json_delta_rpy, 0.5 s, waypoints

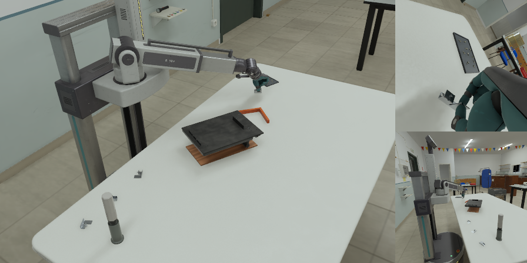R 462 591 41, 26 6 -96, -24 97 0, 0, tips 18 40 103, 20 52 102, 7 33 76, -8 29 69, -17 31 61. Base. Camera 1295 -1161 1103, -49 66 -57, 82 57 -4

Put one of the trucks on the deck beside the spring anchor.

{"arm": {"position": {"x": 32.1, "y": -174.2, "z": 71.3}, "rotation": {"roll": -2.1, "pitch": 1.2, "yaw": 18.5}, "thumb": {"thumb_x": 0.2, "thumb_y": 2.6, "thumb_z": -1.4}, "index": {"index_x": 0.2, "index_y": -1.4, "index_z": -1.2}, "middle": {"middle_x": -0.1, "middle_y": -0.1, "middle_z": -0.2}, "ring": {"ring_x": -0.1, "ring_y": 0.0, "ring_z": -1.2}, "little": {"little_x": 0.9, "little_y": 0.1, "little_z": 1.0}}, "base": {"forward": 0.2, "left": -0.1, "turn_left": 0.0}}
